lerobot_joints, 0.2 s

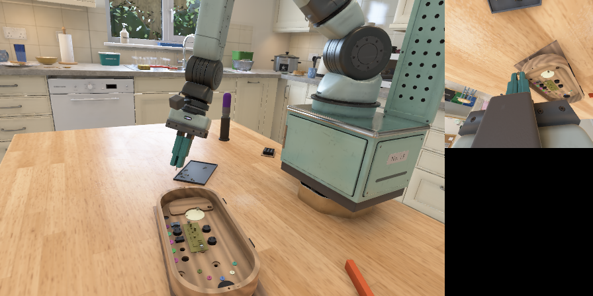R joints 28 42 1 130 111 17 -8, 394 -157 105, 34 14 -93, -74 65 -17, 5. Camera 606 415 370, -47 -81 -35, -87 48 7
{"j1.pos": 27.8, "j2.pos": 41.8, "j3.pos": 1.4, "j4.pos": 130.0, "j5.pos": 111.3, "j6.pos": 16.7, "j7.pos": -7.6, "grip.pos": 5}

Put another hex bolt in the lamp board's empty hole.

{"j1.pos": 38.4, "j2.pos": 43.5, "j3.pos": 23.6, "j4.pos": 127.2, "j5.pos": 103.4, "j6.pos": -6.5, "j7.pos": -0.5, "grip.pos": 5}
